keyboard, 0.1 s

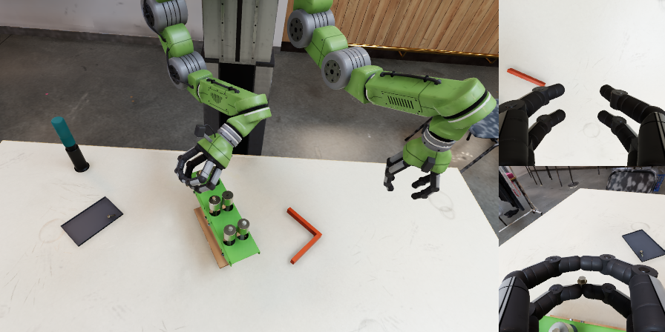R -119 596 454, -64 49 -59, -59 17 79, 0, tips 18 -6 129, 18 4 129, -18 8 129, -18 -7 129. L 425 572 463, 0 100 0, 93 0 -37, 42, tips 18 29 147, 18 -29 147, -18 -29 146, -18 29 147. Base. Camera 1591, 5 75 66, 100 -7 0

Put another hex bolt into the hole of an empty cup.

R> d20 r2 w2 k1 q1 j5 L> x1
